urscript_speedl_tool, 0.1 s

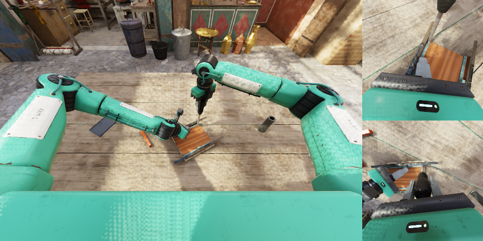R 102 464 457, 1 100 -1, 81 0 59, 37. L 35 602 409, 50 70 50, 70 0 -71, 0. Base. Head 0 52. Camera 648, 0 79 61, 100 0 0

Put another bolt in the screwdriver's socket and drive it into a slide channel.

speedl(in_tool([0.006, 0.002, 0.005, 0.00, 0.00, 0.00]), a=5) # right
rq_move(190) # right
speedl(in_tool([0.000, 0.000, 0.000, 0.00, 0.00, 0.00]), a=5) # left
rq_move(255) # left
set_base([0.000, 0.000, 0.00])
set_head([0.00, 0.00])
